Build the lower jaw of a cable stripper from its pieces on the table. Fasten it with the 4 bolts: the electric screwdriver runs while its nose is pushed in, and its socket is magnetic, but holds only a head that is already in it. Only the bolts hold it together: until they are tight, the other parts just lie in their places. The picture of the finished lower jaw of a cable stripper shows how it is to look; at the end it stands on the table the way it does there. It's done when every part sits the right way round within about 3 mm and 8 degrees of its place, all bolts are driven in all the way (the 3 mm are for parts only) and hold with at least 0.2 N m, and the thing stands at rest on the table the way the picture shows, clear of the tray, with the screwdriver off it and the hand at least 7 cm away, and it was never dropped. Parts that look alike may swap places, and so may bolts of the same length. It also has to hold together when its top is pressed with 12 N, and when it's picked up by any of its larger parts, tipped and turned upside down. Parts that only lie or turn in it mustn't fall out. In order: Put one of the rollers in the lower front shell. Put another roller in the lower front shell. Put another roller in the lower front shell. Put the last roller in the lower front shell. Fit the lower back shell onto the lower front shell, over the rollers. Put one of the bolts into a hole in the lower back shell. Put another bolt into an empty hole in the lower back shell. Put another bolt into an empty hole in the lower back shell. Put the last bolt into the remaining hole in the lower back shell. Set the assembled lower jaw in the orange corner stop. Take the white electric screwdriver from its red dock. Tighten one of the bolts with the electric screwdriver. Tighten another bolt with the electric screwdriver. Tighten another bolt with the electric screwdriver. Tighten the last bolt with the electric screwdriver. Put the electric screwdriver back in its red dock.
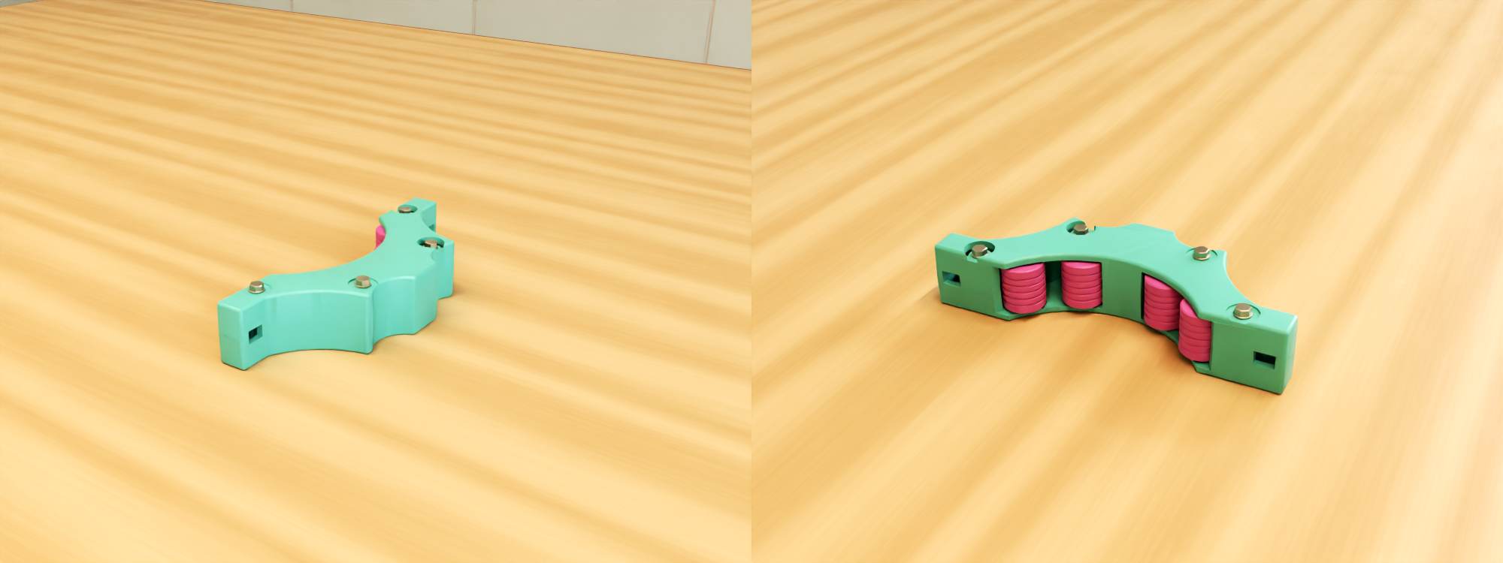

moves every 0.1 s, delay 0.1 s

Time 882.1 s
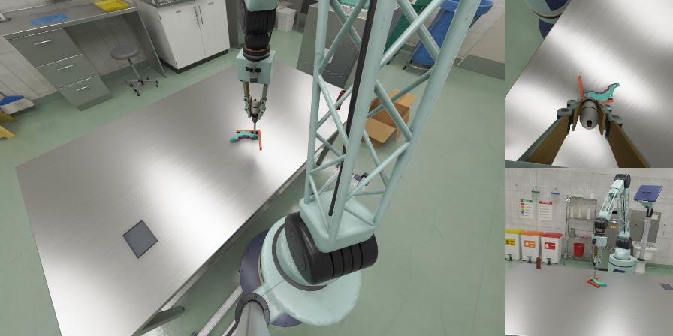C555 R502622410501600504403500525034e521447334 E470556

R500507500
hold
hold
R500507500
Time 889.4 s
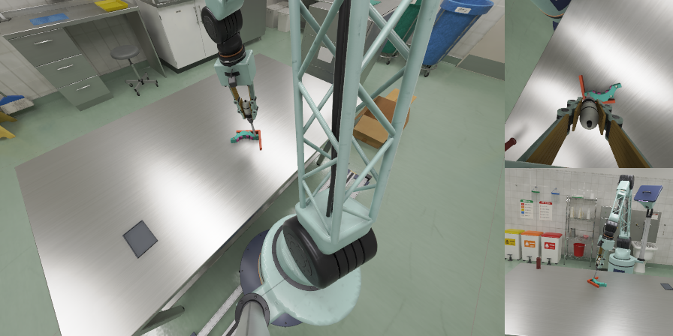C555 R494622409524597507406521525034e509449334 E470556

R485504497502500491500
R488504497502499492500
R488504498502499492500
R491502499501500495500
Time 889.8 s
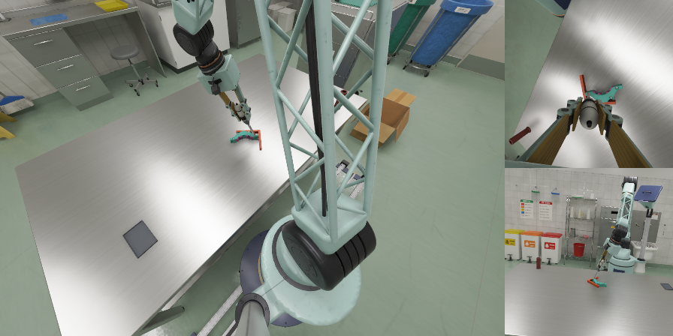C555 R487624408539591510410536526034e496453337 E470556

R496498500
R501495500500500501500
R501494500
hold
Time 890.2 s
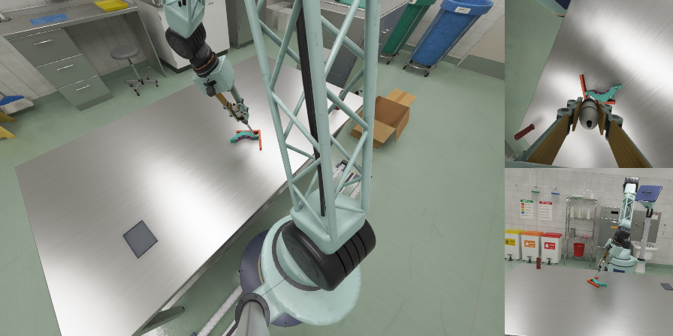C555 R486623408542590511411538526034e493455337 E470556

hold
hold
hold
hold
hold
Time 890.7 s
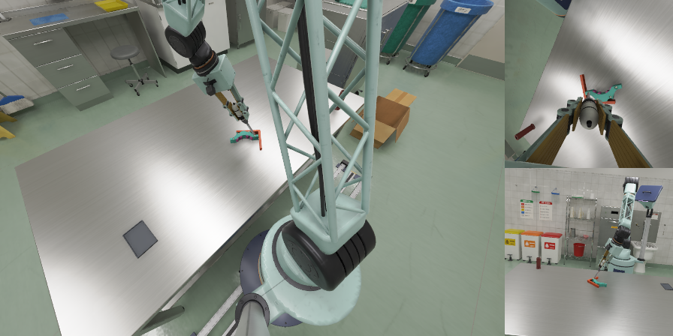C555 R486622408542590511411538526034e493454337 E470556

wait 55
R500497500
R500491500
R502484501500500501500
R509479504500500502500
R517477509500500502500
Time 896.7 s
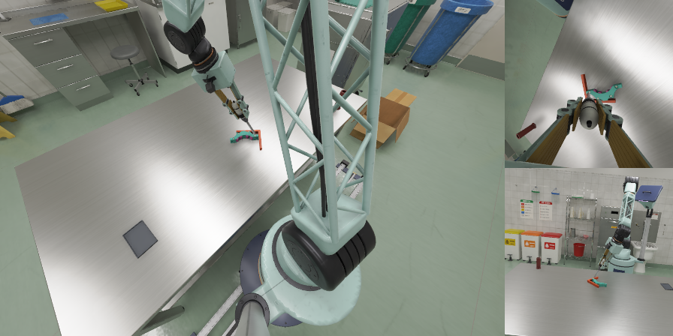C555 R486620408542590511411538526034e495453335 E470556

R527477514499501503500
R535480517499501503500
R541483520500500502500
R544485521501500502500
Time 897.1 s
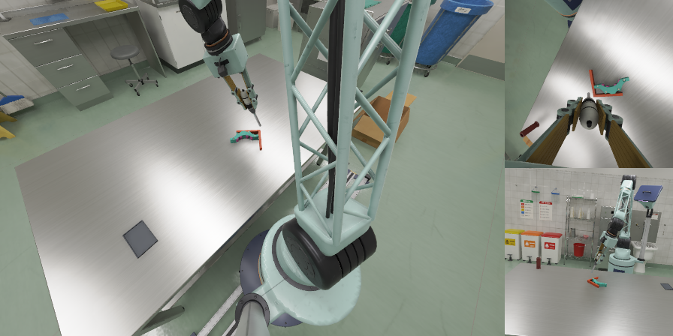C556 R497610413537593509409533526034e506448331 E470556

R545486522501500502500
R546487521500500502500
R546489521500500501500
R546491522501500501500
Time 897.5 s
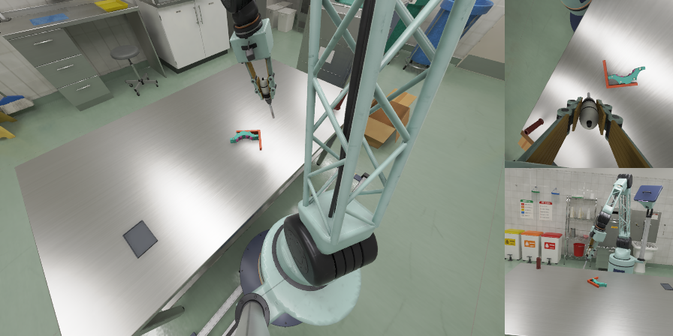C555 R517604422531595508408528526034e519446331 E470556

R546491522501500502500
R546490523501500502500
R546490523501500502500
R545490523501500501500
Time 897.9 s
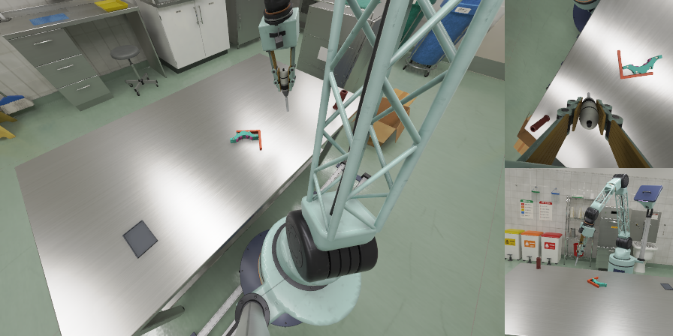C555 R537600432526596507406523526034e529446333 E470556

R545491522501500501500
R546491523500500502500
R547491523500500502500
R546492523501500502500
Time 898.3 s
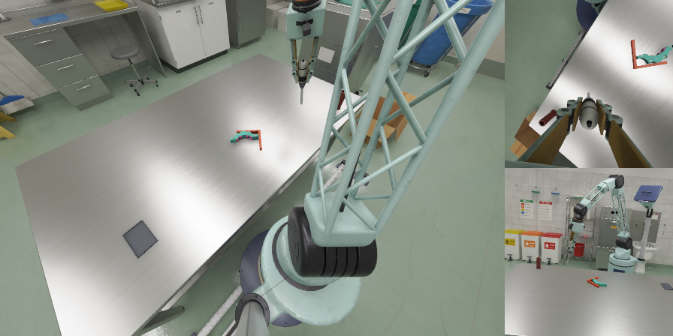C555 R557596442521598507405518526034e538448338 E470556

R546492523501500501500
R546491522501500501500
R546490522501500502500
R546490522501500502500
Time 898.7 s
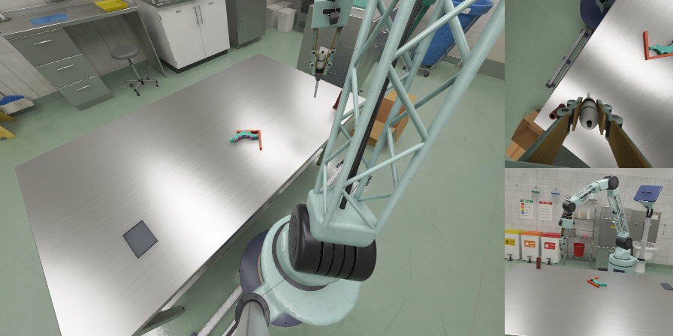C555 R577592451516599506404514526034e549452345 E470556

R546490523501500502500
R546491524500500502500
R546492523500500502500
R546494523501499502500
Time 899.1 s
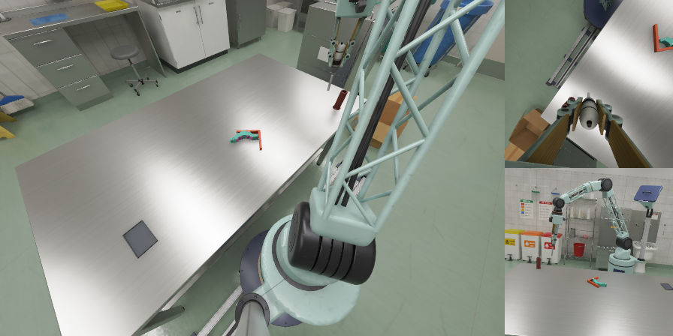C555 R597588461510599505404509525034e560457353 E470556

R546496522501499502500
R545498522501500502500
R543502521501500502500
R538506518501500502500
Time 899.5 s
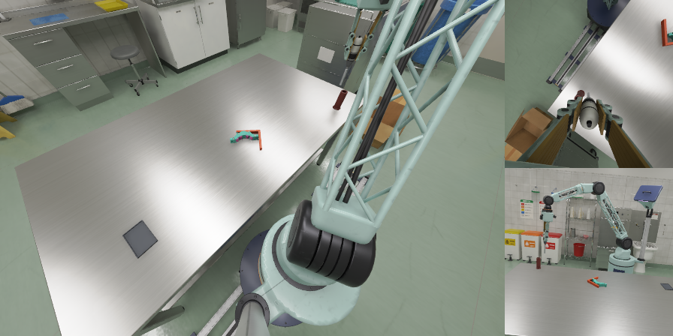C555 R615586470506600504403505524034e573467363 E470556

R529512514501500501500
R519515510501500500500
R508515505501500500500
R502512501
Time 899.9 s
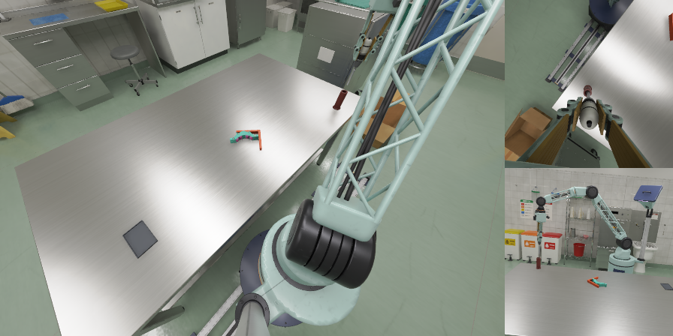C556 R630591477501600503403500524034e583476371 E470556

R499506499
hold
hold
R500499500
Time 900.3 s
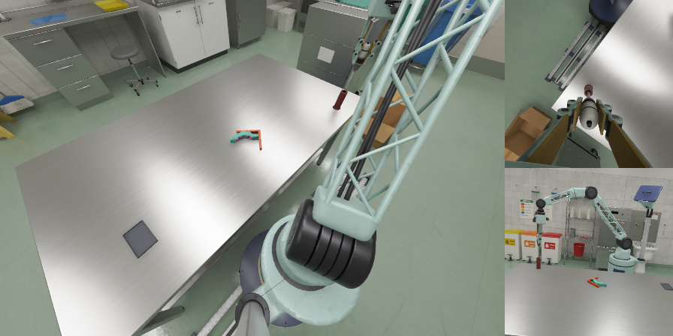C555 R631594478502600504403500524034e583476372 E470556

hold
hold
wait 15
R500500500
R500503500
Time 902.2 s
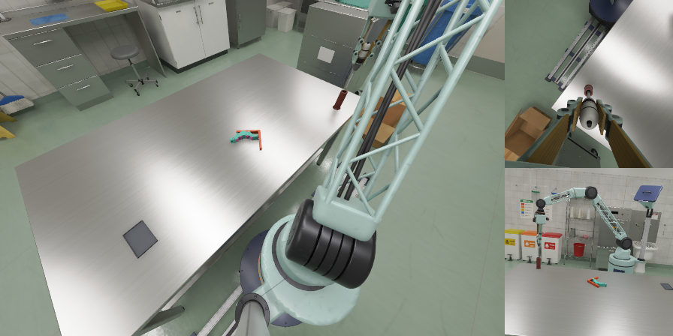C555 R631594478501600504403500524034e583476372 E470556

R500507500
R500512500
R500516499501500500500
R500520499
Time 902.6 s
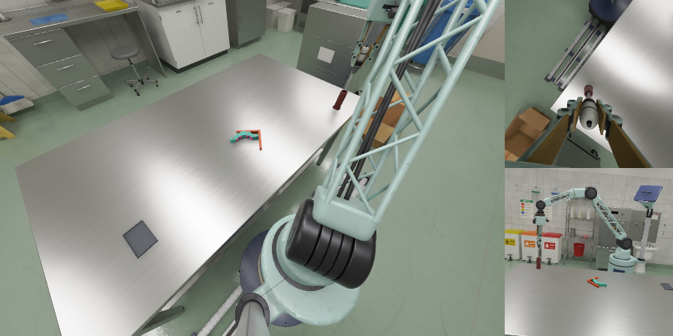C555 R631599478501600504403500524034e584477372 E470556

R499522500
R499526500
R500529500
R500528500
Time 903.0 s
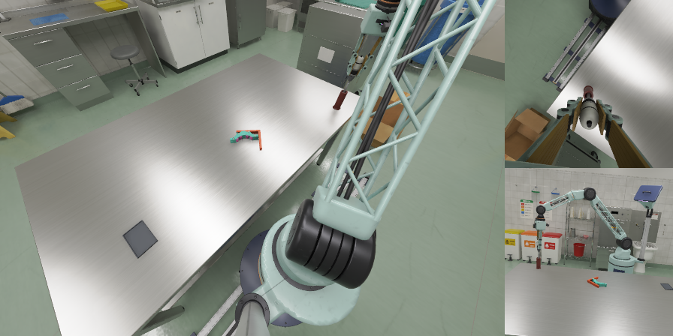C555 R631610477501600505403500524034e585479374 E470556

R500525500
R500520500
R500516499
R500513499
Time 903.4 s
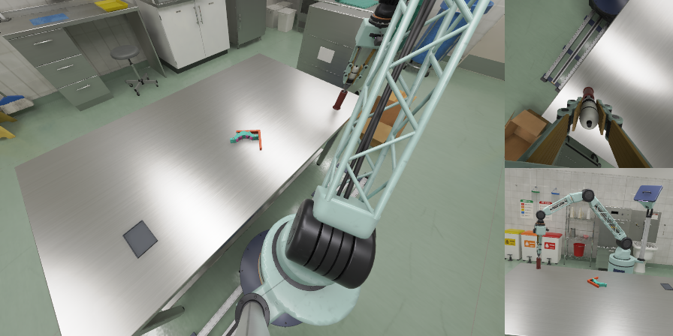C555 R631621478501600505403500524034e586483378 E470556

R500510500
R500506500
R500503500
R500501500
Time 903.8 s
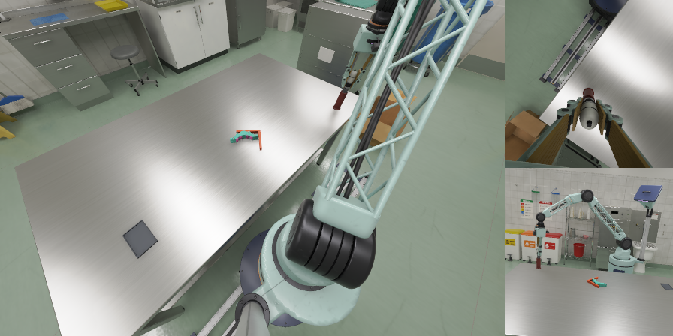C556 R631625477501600505403500524034e587485379 E470556

R500502500
R499503500
R499502500
hold
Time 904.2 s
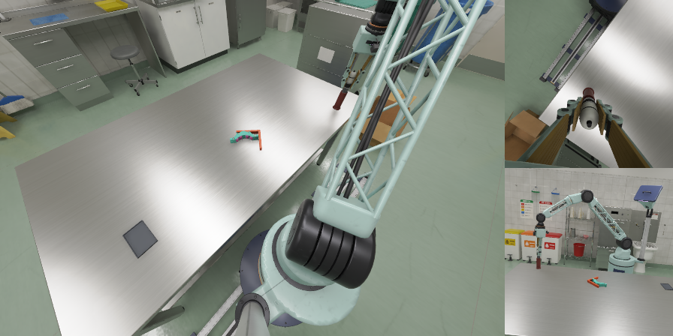C555 R631626478502600505403500524034e587485380 E470556

hold
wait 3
R499500499499500500521
hold
hold
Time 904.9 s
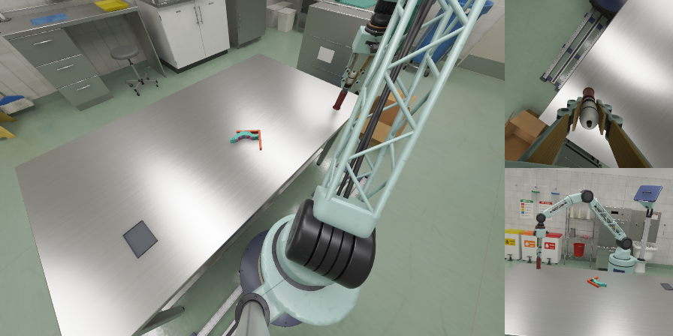C555 R631626478502600505403501524034e587485380 E470556

R500500499
hold
hold
hold
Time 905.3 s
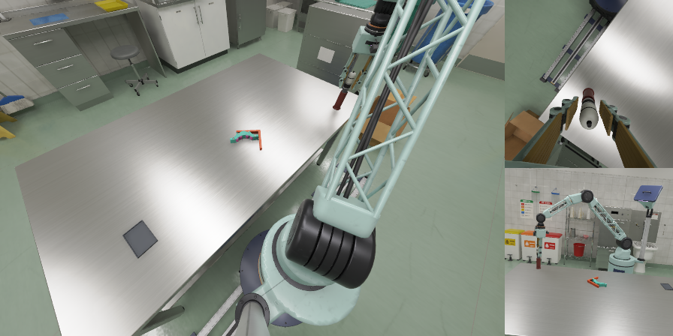C555 R631626478502600504403501524055e587485380 E470556

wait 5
R500496500
R500491500
R500483500
R500478500
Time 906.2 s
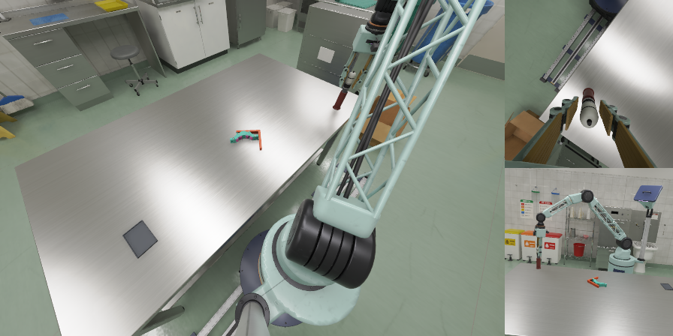C555 R631624478502600504403501524055e587485379 E470556

R500472500
R500468500
R500465500
R500465500
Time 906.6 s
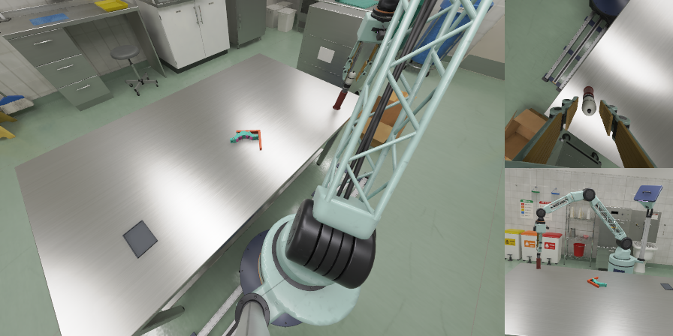C555 R631613477502600505403501524055e585481376 E470556

R500470500
R500475500
R500481500
R501487500
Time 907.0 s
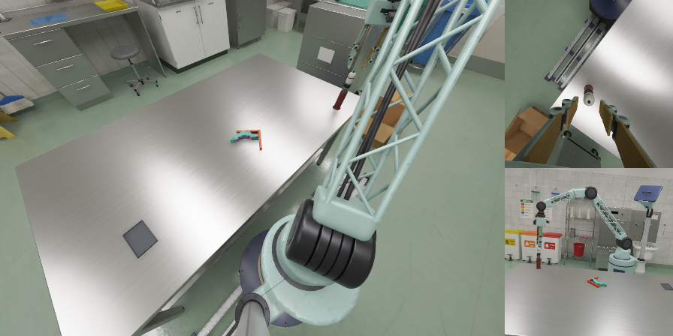C555 R631599477502600505403501524055e583477372 E470556

R501493500
R500498500
hold
hold
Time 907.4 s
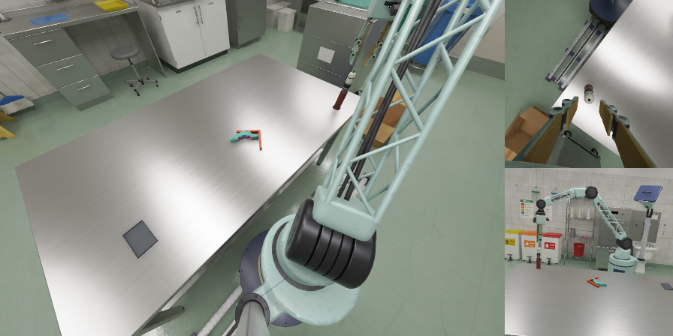C555 R631595477502600505403501524055e583476371 E470556

hold
hold
hold
hold
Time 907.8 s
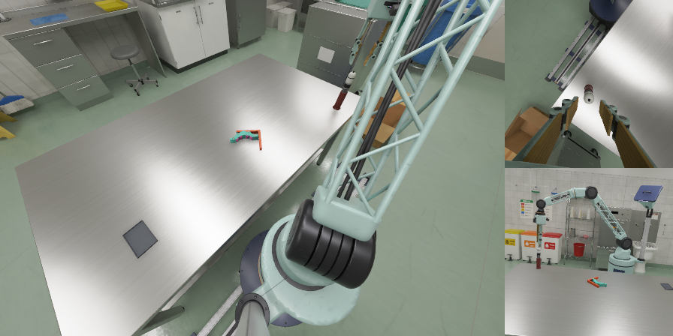C555 R631595477502600504403501524055e583476372 E470556

hold
hold
hold
hold
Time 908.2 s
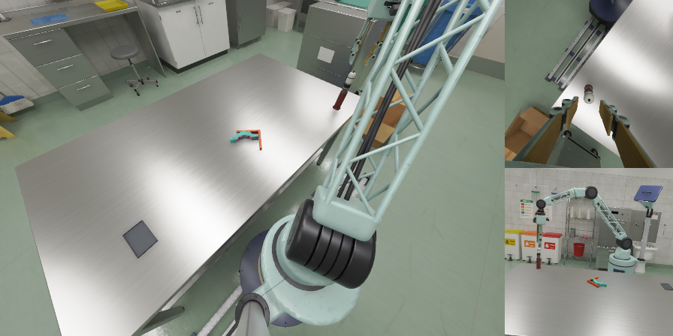C555 R631595477502600504403501524055e583476372 E470556

done
